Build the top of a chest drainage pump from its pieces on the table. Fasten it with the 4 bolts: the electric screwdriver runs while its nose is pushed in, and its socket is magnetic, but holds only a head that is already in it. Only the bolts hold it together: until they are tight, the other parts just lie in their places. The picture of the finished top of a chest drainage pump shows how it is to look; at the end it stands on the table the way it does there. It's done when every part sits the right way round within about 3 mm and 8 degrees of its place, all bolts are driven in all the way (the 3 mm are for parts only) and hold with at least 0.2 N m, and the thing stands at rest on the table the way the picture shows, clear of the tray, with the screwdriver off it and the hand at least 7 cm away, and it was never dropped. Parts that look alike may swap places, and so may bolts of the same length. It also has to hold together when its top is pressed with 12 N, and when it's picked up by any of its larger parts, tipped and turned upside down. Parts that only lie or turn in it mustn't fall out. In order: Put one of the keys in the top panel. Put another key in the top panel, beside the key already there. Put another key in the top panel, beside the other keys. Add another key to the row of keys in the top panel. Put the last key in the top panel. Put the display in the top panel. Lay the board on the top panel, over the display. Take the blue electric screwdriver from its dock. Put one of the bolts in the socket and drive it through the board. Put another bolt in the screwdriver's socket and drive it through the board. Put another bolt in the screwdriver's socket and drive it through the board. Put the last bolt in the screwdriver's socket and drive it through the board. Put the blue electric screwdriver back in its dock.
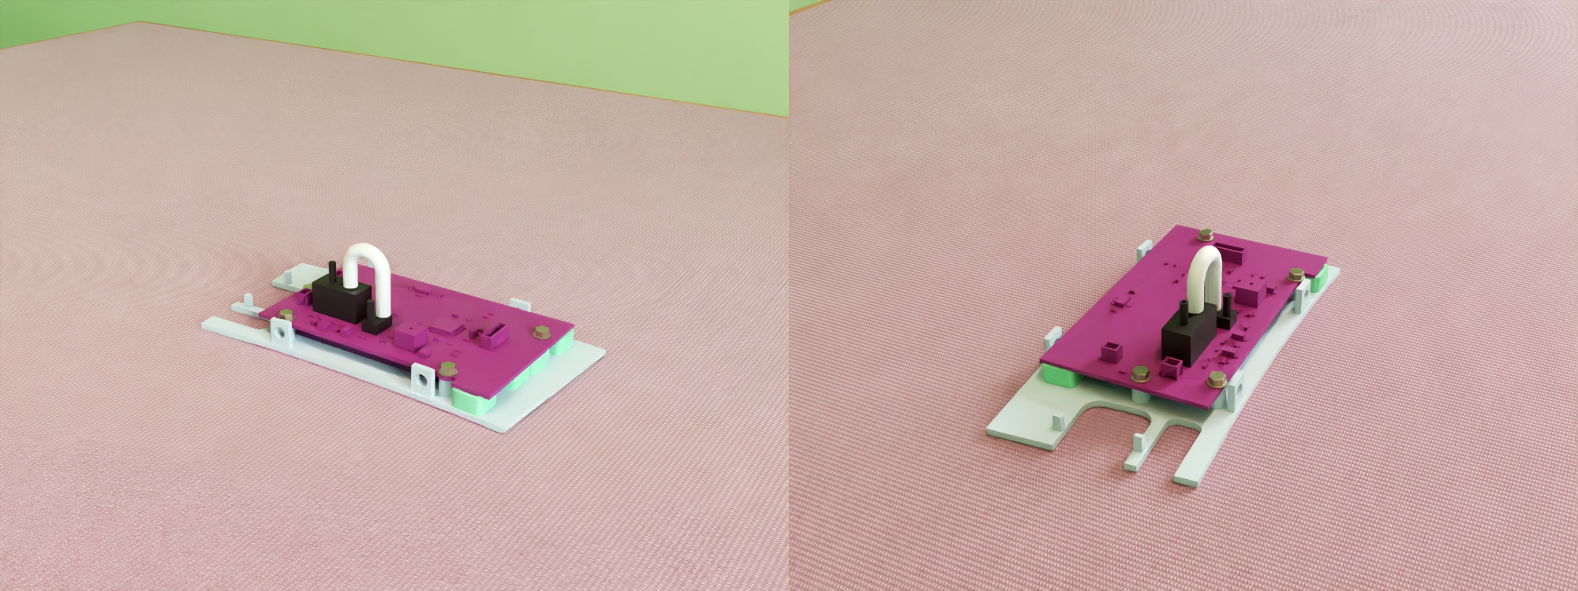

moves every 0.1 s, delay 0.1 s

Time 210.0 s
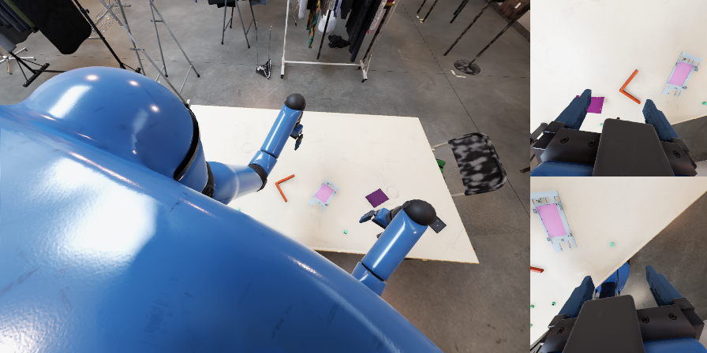C563 R611685284499600500579500439094e563651225 L528676384500600501579500438094e490640317 E539563

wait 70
E498500
E482500
E452500
E419500
E395500
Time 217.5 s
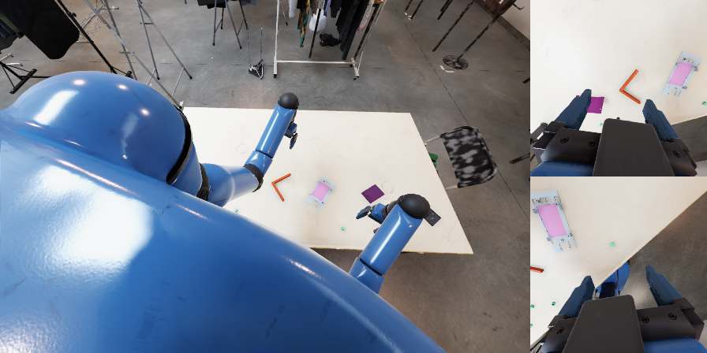C563 R604685297499600500586500448094e564651232 L510676386500600501585500448094e480640315 E532563

E388500
E399500
E428500
hold
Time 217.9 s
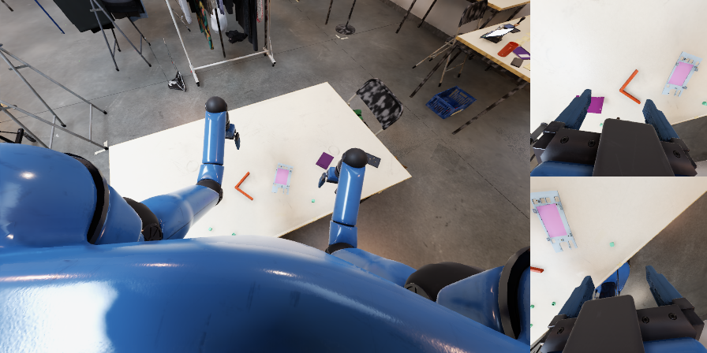C563 R565685336500600499600500492094e558651260 L441676374500600501600500491094e446640297 E505563

hold
hold
hold
hold
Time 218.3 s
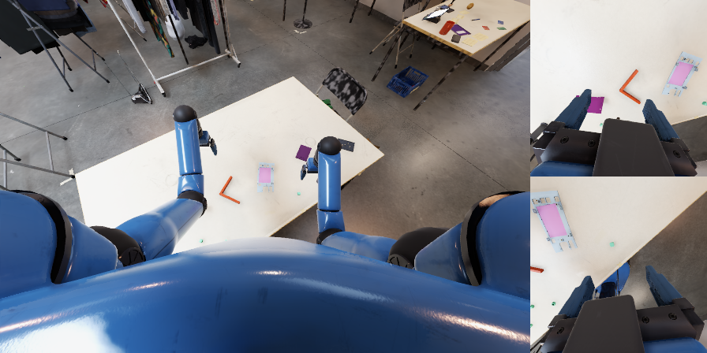C563 R556685341500600499600500501094e556651265 L429676368500600501600500501094e441640292 E500563

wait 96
R500500500500497500500 L500500500500497500500
R500500500500492500500 L500500500500492500500
R500500500500485500500 L500500500500485500500
R500499500500478500500 L500499500500478500500
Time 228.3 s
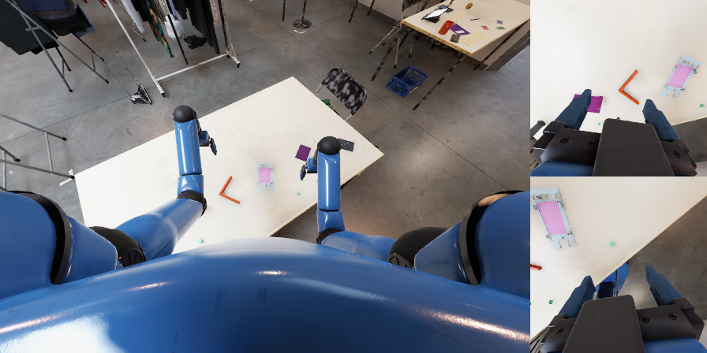C563 R556685341500600499599500510094e556651265 L429676368500600501600500509094e441640292 E500563

R500499500500472500500 L500499500500472500500
R500500500500470500500 L500500500500469500500
R500500500500469500500 L500500499500469500500
R500499500500469500500 L500500499500469500500
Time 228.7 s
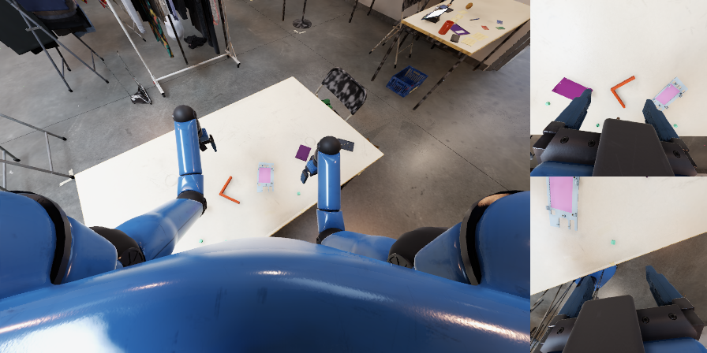C563 R556685341500600499586501551094e556651265 L429676368499600501586500551094e441640292 E500563

R500499500500471500500 L500500500500471500500
R500500500500473500500 L500500500500473500500
R500500500500479500500 L500499500500479500500
R500500499500486500500 L500499500500487500500
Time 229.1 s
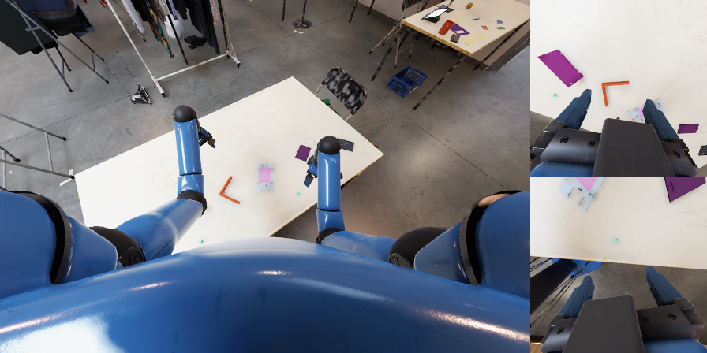C563 R556685341500600499557501582094e556651265 L429676368499600501557500582094e441640292 E500563

R500499499500493500500 L500500500500494500500
L500500500500498500500
R500500500
hold
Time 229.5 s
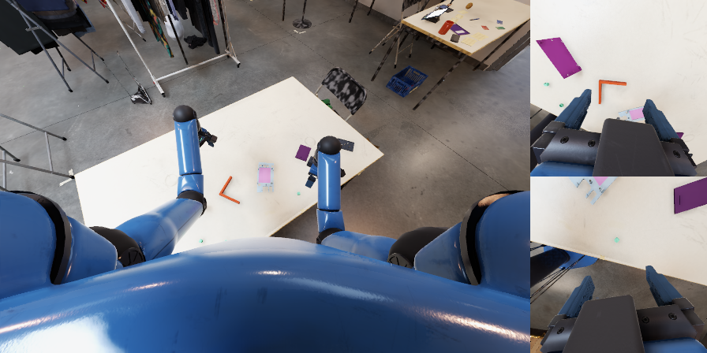C563 R556685341500600499549501587094e556651265 L429676368499600500549500587094e441639292 E500563

hold
hold
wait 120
B502495506
B505485516
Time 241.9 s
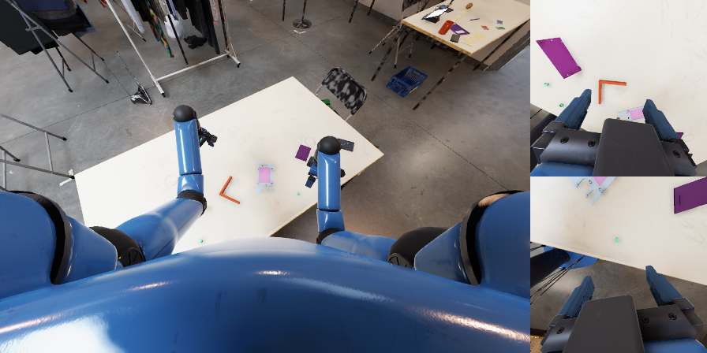C563 R556685341500600499549501587094e556651265 L429676368499600500550500587094e441639293 E500563

B508474527
B511465537
B515457547
B517450554
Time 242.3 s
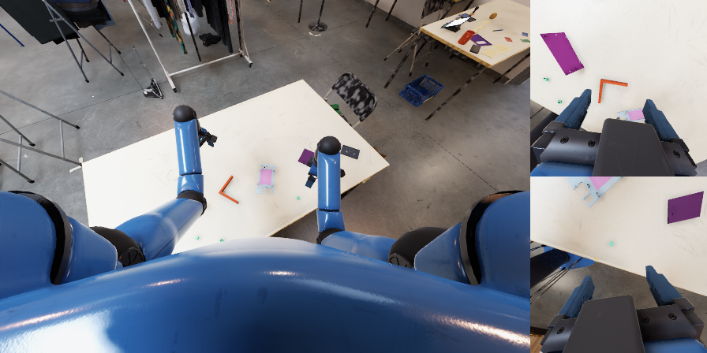C563 R556685341500600499549501587094e554651264 L429676368499600501550500587094e439639293 E500563

B519444560
B521441564
B523440567
B522440567
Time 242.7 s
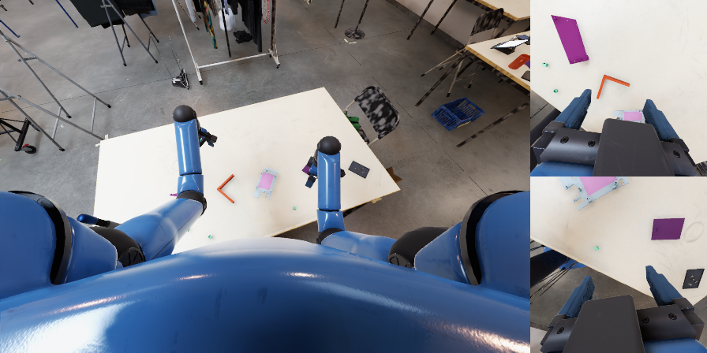C563 R556685341500600499549501587094e556651266 L429676368499600501550500587094e441639293 E500563

B521441565
B520444561
B518450554
B515457547
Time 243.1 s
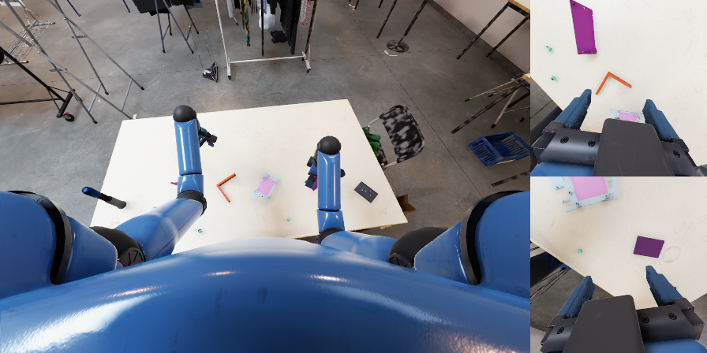C563 R556685341500600499549501587094e553651263 L428676368498600500550500587094e438639293 E500563

B511465539
B508475528
B505485517
L497500498
